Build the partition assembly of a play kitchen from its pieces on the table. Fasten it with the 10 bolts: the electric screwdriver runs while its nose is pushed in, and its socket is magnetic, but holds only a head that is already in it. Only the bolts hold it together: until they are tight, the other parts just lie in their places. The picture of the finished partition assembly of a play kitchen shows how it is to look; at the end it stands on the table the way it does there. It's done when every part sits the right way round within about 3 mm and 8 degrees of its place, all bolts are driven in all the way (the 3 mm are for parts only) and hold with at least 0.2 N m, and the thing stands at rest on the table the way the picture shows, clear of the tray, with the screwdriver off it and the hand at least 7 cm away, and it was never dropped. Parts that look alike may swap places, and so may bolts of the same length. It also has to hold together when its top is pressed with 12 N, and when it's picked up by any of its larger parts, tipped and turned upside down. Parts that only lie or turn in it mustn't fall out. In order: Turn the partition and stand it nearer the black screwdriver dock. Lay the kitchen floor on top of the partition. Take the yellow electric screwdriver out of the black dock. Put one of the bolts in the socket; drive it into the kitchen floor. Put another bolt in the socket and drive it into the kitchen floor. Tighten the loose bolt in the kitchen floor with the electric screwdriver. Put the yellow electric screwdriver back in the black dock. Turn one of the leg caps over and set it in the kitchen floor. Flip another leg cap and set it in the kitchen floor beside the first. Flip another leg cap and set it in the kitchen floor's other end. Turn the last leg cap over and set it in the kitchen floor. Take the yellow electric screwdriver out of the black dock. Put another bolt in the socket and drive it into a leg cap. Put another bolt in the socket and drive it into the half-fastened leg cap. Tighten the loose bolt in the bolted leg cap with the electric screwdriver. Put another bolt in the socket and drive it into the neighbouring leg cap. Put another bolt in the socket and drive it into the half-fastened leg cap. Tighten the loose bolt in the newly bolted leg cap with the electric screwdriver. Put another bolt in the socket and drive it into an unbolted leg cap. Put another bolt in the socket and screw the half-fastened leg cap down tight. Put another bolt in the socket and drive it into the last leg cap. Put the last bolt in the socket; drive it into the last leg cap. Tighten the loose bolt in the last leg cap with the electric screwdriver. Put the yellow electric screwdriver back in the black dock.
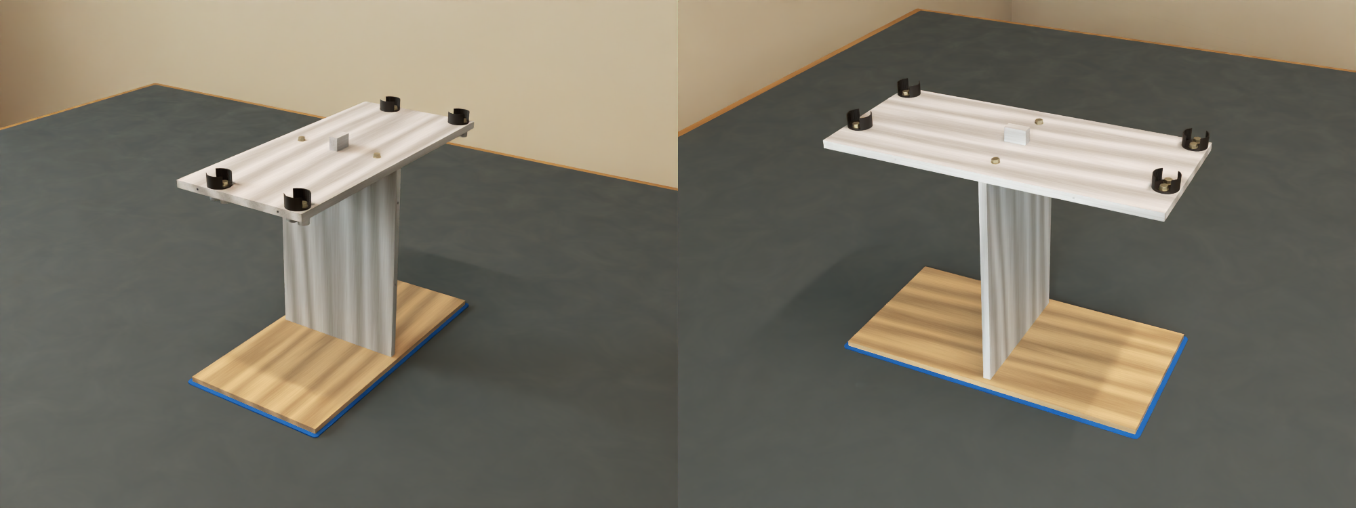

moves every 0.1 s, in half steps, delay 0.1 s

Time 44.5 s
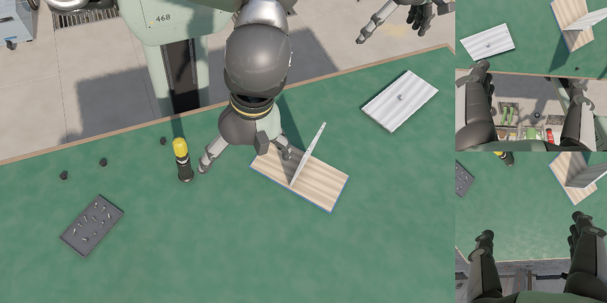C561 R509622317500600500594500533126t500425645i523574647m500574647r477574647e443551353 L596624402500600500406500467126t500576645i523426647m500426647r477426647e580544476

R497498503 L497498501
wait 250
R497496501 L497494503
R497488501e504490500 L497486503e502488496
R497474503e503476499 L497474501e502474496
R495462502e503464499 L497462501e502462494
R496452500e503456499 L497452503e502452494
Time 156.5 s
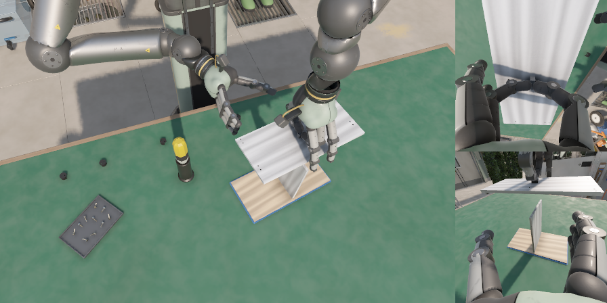C561 R518662374574521436435500424126t500425645i523574647m500574647r477574647e397637393 L543650346500600499451501587001t500512629i523423645m500493631r477423645e588556401

hold
hold
hold
L499498502
hold
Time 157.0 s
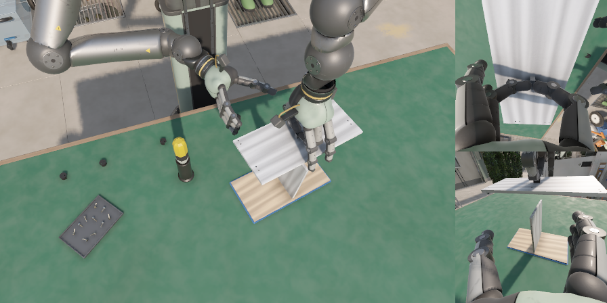C561 R518662374574521436435500424126t500425645i523574647m500574647r477574647e397637393 L542650345501600499450502587001t500512629i523423645m500493631r477423645e586555400

hold
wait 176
L503500499501504503500
L506502496502506505500
L510510493503508508500
L510516491503510508500
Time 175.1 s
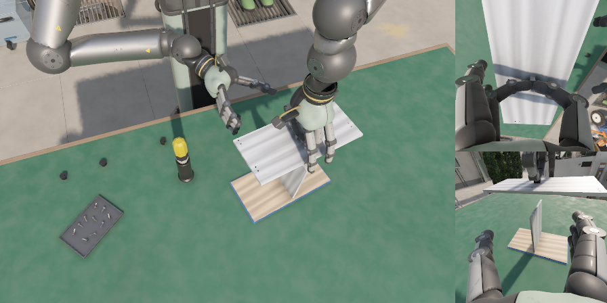C561 R518662374574521436435500424126t500425645i523574647m500574647r477574647e397637393 L543651345498600500453499588001t500512629i523423645m500493631r477423645e587557400

L508520497
L503522503500500500500
L497526512498494495500
L493526516495490491500
L492524514494490493500e493508495
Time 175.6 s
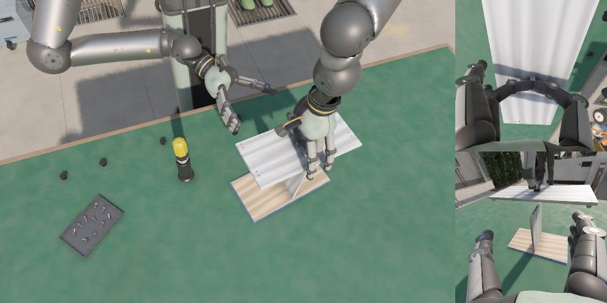C561 R518662374574521436435500424126t500425645i523574647m500574647r477574647e397637393 L544657344497600501455498589001t500512629i523423645m500493631r477423645e587560400

L496522509497494497500
L498518505
L500512504
L501504503
hold
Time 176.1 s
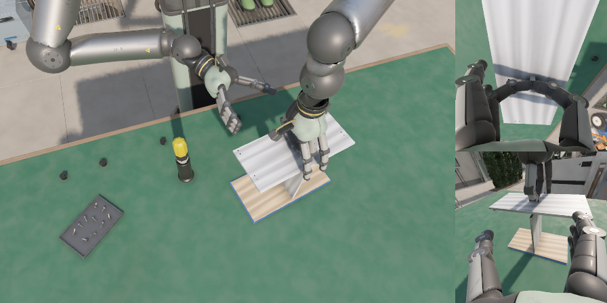C561 R518662374574521436435500424126t500425645i523574647m500574647r477574647e397636393 L543663346500600499451501587001t500512629i523423645m500493631r477423645e586563399

hold
hold
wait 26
L499498502501500498500
L497504501504500500500
L495506502
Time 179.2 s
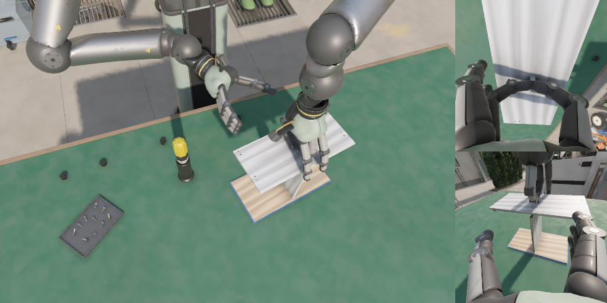C561 R518662374574521436435500424126t500425645i523574647m500574647r477574647e397636393 L543663346501600499451501587001t500512629i523423645m500493631r477423645e586563399

L497508503503500499500
L501506503
L501504503
hold
L501500503
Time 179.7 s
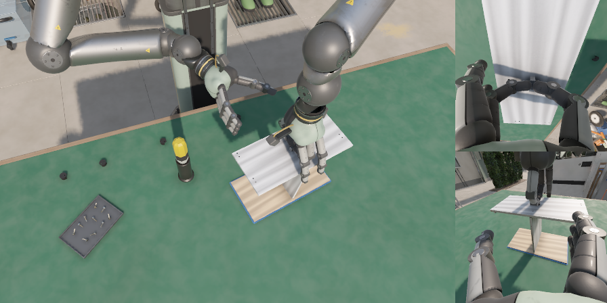C561 R518662374574521436435500424126t500425645i523574647m500574647r477574647e397636393 L542666346501600501451499587001t500512629i523423645m500493631r477423645e584564398

L501500503
L499500502
L499500502
hold
hold
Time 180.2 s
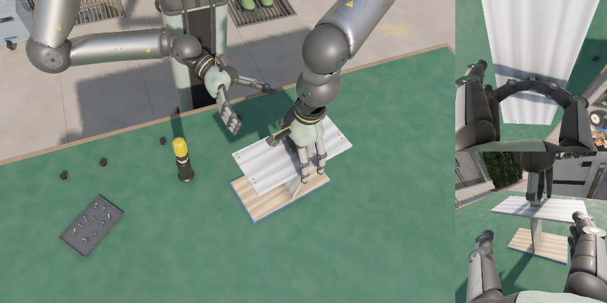C561 R518662374574521436435500424126t500425645i523574647m500574647r477574647e397636393 L542666346501600501451499587001t500512629i523423645m500493631r477423645e584565398

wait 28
Lt500497499m500504498
Lt500501500m500501500
Lm500499500
hold
Lt500502500m500498500
Lt500503500i500490495m500495500r500490495
Lt500502500i500486492r500486493
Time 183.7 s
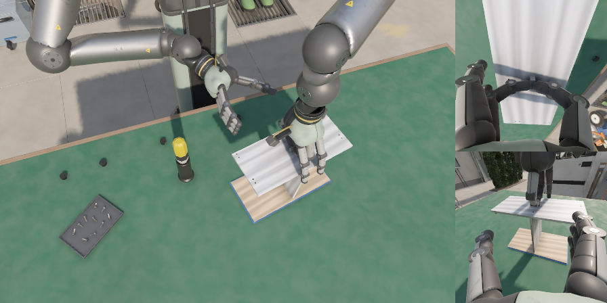C561 R518662374574521436435500424126t500425645i523574647m500574647r477574647e397636393 L542666346501600501451499587005t500514629i523421645m500491631r477421644e584565398

Lt500501500i500483489r500482490
Li500485489r500488492
Li500489492r500489492
Lr500492494
Li500496497
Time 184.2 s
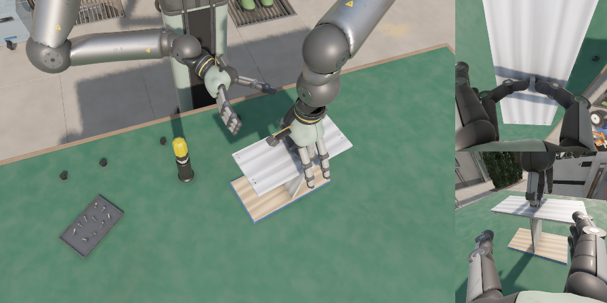C561 R518662374574521436435500424126t500425645i523574647m500574647r477574647e397636393 L542666346501600501451499587009t500515629i523400631m500488631r477400632e584565398

Lt500499500i500497498r500497498
hold
Lt500501500m500498500
L501494503t500500499m500499500r500499499
L501488503t500503500m500496500
L501482503t500501500m500500499
L501474503t500504500m500497500
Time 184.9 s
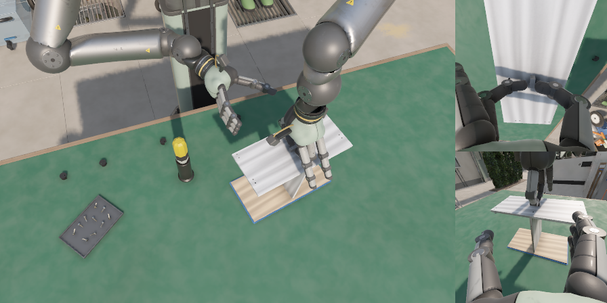C561 R518662374574521436435500424126t500425645i523574647m500574647r477574647e397636393 L542665346501600501451499587012t500515629i523397629m500486631r477399630e584564398

L501468503t500505500m500496500
L499464502
L499460502m500497500
L501470503
hold
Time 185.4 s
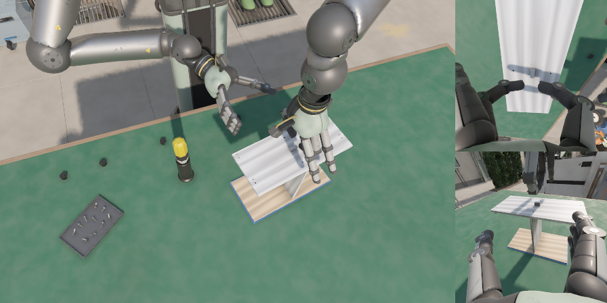C561 R518662374574521436435500424126t500425645i523574647m500574647r477574647e397636393 L542656346501600501451500587021t500520629i523397629m500482631r477399630e585559399

L501496503
hold
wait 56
Ri500502499r500502499
Ri500508496r500508496
Ri500514493r500514493
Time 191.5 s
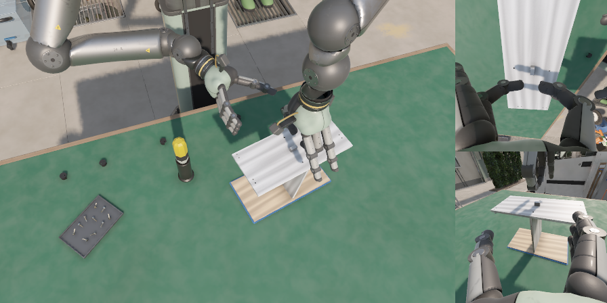C561 R518662374574521436435500424126t500425645i523575646m500574647r477575646e397636393 L542655346501600501451499587022t500520629i523397629m500481631r477399630e585559399

Ri500523487r500523487
Ri500518489r500518489
Ri500513491r500513491
Ri500508493r500508493
hold
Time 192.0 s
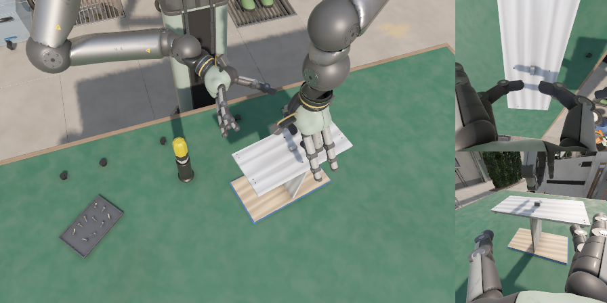C561 R518662374574521436435500424126t500424645i523598633m500574647r477598633e397636393 L542655346501600501451499587022t500520629i523397629m500481631r477399630e585559399

Ri500503497
hold
hold
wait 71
R496498498t500503500m500497500 L498500504498500504500
R491496490501500503500t500506500m500494500 L493500506495502507500
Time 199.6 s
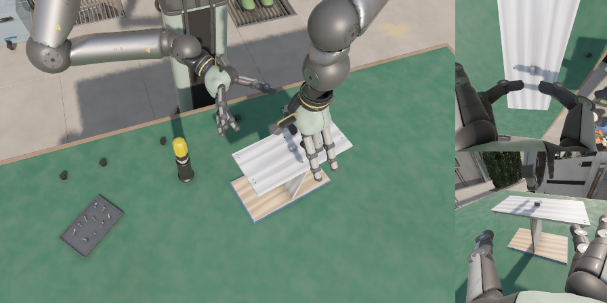C561 R518662374574521436435500424126t500425645i523602629m500574647r477603629e397636393 L542655346501600501451499587022t500520629i523397629m500481631r477399630e585559399

R481494474505500509500t500509500m500491500 L485500509488504512500e531502518
R467492460507498514500t500511500m500490500 L478502515482508521500
R456490446510496517500t500510500m500489500 L471504520475510526500
R448490434513496521500t500508500m500489500 L462504523469510530500
R441492424514496523500t500506499m500489499e433388453 L454504526465508535500
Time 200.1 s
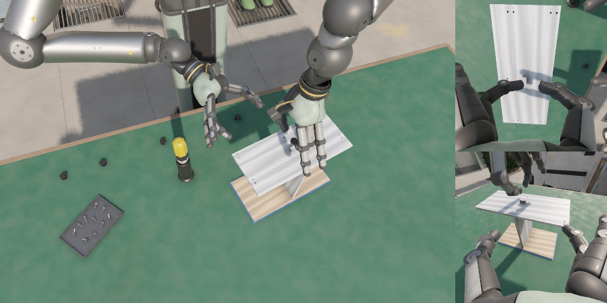C561 R510661363572534439436498423104t500438646i523602629m500559647r477603629e388626387 L536656348484598486456506590022t500520629i523397629m500481631r477399630e597561406

R436494426514496523500t500506499m500489499 L447506531464506537500
R435498428513496521500t500506499m500489499 L442506533462502536500
R433504429515496522500t500507500m500489495 L438506536463498534500e546566564
R429510432515498520500t500508500m500489491 L436506537466496533500
R429514434517498521500t500509500m500489487 L433508538466492533500
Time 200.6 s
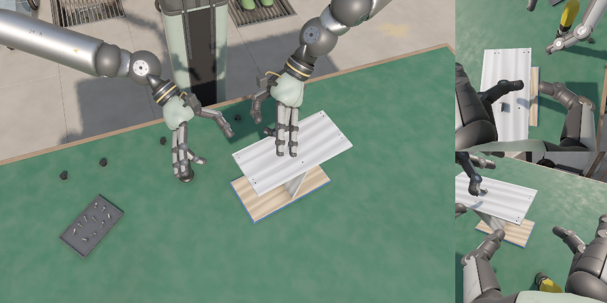C561 R492661342564555447439494421078t500446645i523602629m500542644r477603629e372598381 L520657356454578456454521586022t500520629i523397629m500481631r477399631e614577424

R428520436517498521500t500509497m500490488 L433510538468488534500
R426522439517498521500t500509494m500490493 L433510538469486532500e497600547
R423526447519498521500t500509491m500490497 L433514538470482533500
R420528452518496523500t500510488m500490499e502476490 L433520534474480534500
R421532461518494523500t500510489m500489500 L437530529476478535500
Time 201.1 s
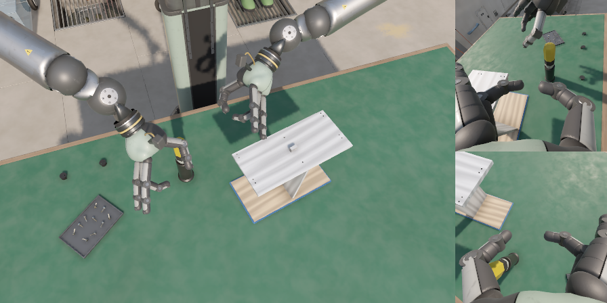C561 R471668325553574458441496419049t500460639i523602629m500526631r477603629e367586382 L501659365443546432436527572022t500520629i523397629m500481631r477399631e615602437

R420536467517494525500t500510492m500489500 L439542526478476536500
R419540476517494525500t500508496m500495500 L444550519479476539500
R418542482517494527500t500507499m500495500 L447558512480476541500e396608533
R418544488517492527500t500506501m500497500 L454558506483476538500
R419544491517492527500t500507501m500497500 L464548502488480532500
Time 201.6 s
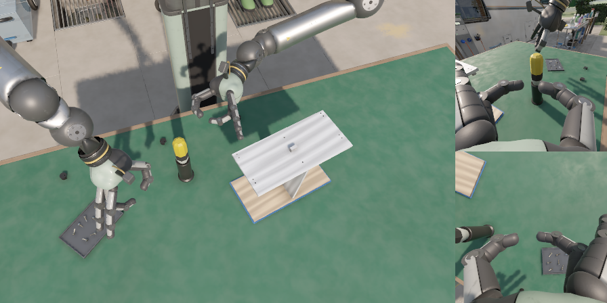C561 R445681317534591476448497415023t500473629i523602629m500514631r477603629e369583378 L485672368451511414414509550022t500520629i523397629m500481631r477399631e588639448

R415546494515494526500t500509500 L473536501491486525500
R417544496515494526500t500511500e520502480 L484522502494492515500
R416544498515494526500t500503498i500499501m500494497r500498502 L492512503497496507500
R418542497514494523500t500506496i500496503m500487493r500495504
R419542500514494523500t500509493i500494505m500482488r500494505
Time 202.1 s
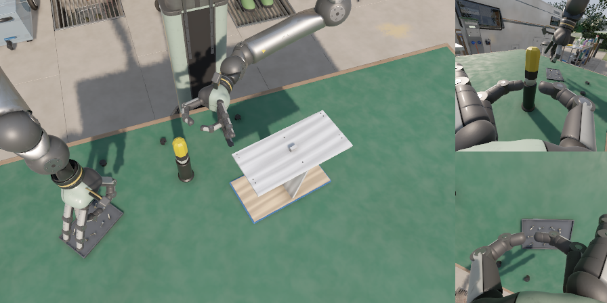C561 R421694316513599491453498411008t500483628i523601630m500508628r477601630e374585374 L481678368457501410410500543022t500520629i523397629m500481631r477399631e577647452

R428536501513494521500t500508495i500494505m500488492r500494505
R445526502508496517500t500501503i500503498m500510506r500504497
R462518501505496513500t500499503i500505496
R478508501503498508500t500499503
hold
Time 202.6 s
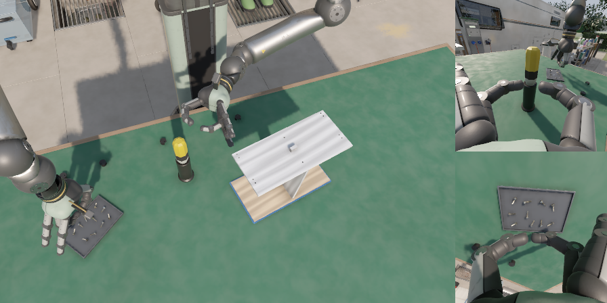C561 R408701316501600499457500410005t500486628i523601630m500509629r477602630e378588371 L481678368457501410410500543022t500520629i523397629m500481631r477399631e577647452

hold
Rm500501500
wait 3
Lm500499500
Lt500508508i500505504m500493506r500503502
Lt500523516i500513510m500475516r500512509
Lt500543517i500522514m500461516r500521513
